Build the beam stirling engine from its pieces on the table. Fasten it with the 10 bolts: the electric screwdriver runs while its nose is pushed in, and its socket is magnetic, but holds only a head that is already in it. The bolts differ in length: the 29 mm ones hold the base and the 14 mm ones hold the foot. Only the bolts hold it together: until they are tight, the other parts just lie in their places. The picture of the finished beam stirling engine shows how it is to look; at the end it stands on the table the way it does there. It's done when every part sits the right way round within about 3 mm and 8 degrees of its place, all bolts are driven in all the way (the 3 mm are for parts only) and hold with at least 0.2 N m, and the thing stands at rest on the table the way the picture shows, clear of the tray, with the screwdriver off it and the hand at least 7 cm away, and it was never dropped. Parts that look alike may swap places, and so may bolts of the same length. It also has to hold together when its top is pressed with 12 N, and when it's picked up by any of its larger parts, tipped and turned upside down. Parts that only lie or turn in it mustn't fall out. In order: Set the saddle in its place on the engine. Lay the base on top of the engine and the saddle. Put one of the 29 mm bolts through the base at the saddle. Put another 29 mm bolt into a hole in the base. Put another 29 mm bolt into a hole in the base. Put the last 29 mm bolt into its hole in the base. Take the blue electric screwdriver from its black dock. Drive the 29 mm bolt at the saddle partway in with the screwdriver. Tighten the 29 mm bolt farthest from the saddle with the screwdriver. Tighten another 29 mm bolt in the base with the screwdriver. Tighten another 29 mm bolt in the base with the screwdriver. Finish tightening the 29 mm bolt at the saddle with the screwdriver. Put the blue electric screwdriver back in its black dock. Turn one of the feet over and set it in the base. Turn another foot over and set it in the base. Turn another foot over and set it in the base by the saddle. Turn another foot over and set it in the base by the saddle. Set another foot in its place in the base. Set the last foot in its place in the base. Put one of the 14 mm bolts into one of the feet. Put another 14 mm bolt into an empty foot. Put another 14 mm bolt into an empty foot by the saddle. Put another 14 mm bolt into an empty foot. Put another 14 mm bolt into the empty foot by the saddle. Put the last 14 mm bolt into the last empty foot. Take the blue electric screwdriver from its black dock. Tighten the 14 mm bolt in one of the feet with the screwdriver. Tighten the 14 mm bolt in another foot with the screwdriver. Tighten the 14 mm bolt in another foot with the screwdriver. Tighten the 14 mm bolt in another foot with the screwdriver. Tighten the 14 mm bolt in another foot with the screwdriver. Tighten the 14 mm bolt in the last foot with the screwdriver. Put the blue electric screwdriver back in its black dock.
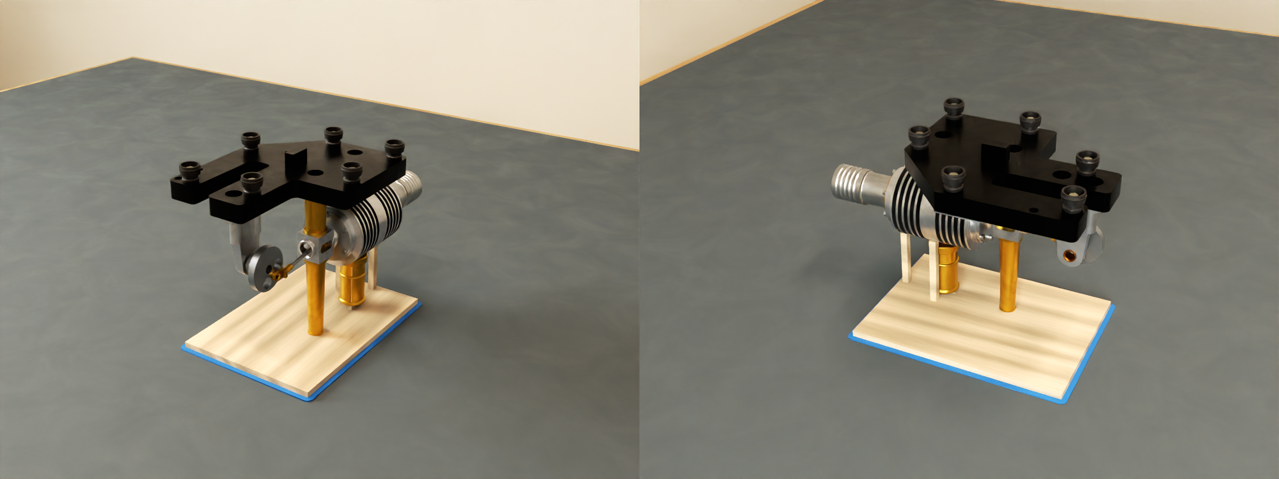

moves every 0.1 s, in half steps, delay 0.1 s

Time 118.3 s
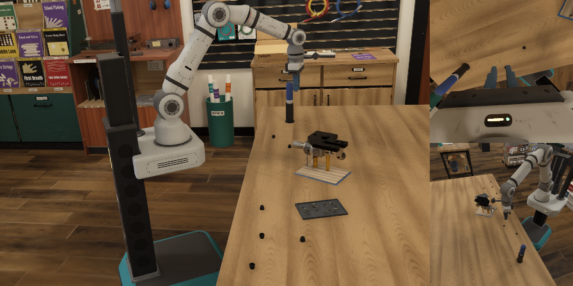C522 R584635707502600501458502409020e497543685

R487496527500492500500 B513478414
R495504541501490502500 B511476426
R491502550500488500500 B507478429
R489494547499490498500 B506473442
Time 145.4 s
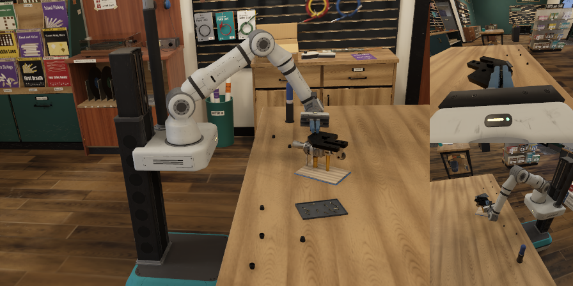C522 R584651629482507402402495518006e540574679

hold
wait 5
R500500500500500500514
R500500500500500500505
hold
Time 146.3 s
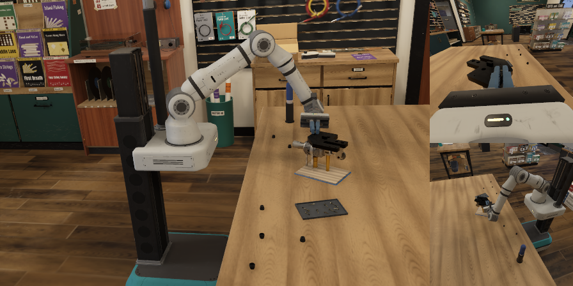C522 R584652629482507402402495518006e540574679

hold
hold
hold
hold
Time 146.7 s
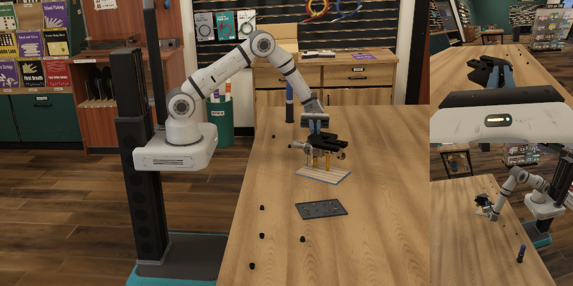C522 R584652629482507402402495518011e540574679

hold
hold
hold
hold
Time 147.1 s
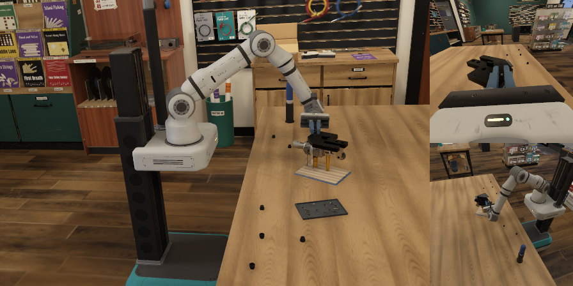C522 R584652629482507402402495518011e540574679

hold
hold
hold
hold
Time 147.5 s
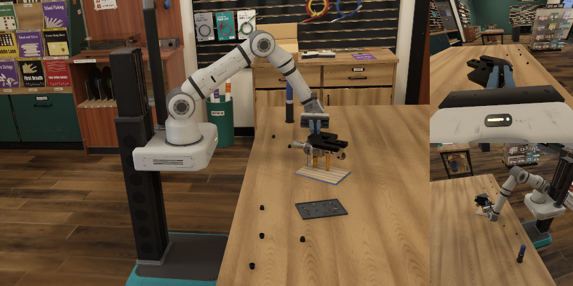C522 R584652629482507402402495518011e540574679

hold
hold
hold
hold
